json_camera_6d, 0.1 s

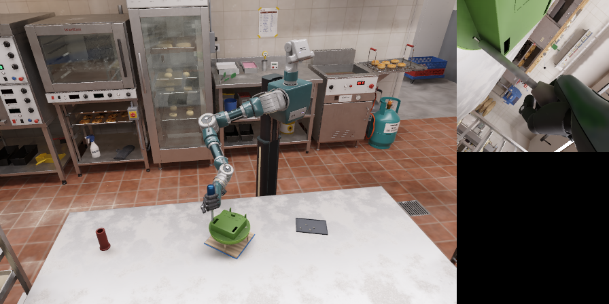R -126 240 1315, -85 36 -37, 52 55 -66, 0, tips 36 63 103, 20 36 70, 5 34 70, -9 30 65, -21 29 64. Base. Camera 1069, -2 -87 -50
{"arm": {"position": [-0.126, 0.240, 1.315], "rotation": [0.033, 0.756, 0.654, 0.520, 0.546, -0.657], "gripper": 0.000, "thumb": [0.036, 0.063, 0.103], "index": [0.020, 0.036, 0.070], "middle": [0.005, 0.034, 0.070], "ring": [-0.009, 0.030, 0.065], "little": [-0.021, 0.029, 0.064]}, "base": [0.000, 0.000, 0.000]}

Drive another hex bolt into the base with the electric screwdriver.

{"arm": {"position": [-0.125, 0.239, 1.317], "rotation": [0.033, 0.755, 0.655, 0.520, 0.547, -0.656], "gripper": 0.000, "thumb": [0.034, 0.065, 0.102], "index": [0.021, 0.045, 0.055], "middle": [0.005, 0.047, 0.059], "ring": [-0.011, 0.044, 0.055], "little": [-0.021, 0.039, 0.048]}, "base": [0.000, 0.000, 0.000]}
